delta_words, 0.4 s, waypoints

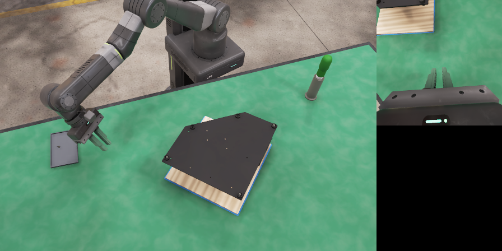R -275 940 594, 49 85 -19, -41 3 -91, 14. Camera 1057, 0 81 58, 100 0 0

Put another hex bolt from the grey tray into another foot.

R left 119 down 36 away 33 tipaway 11 cw 1 tipleft 24
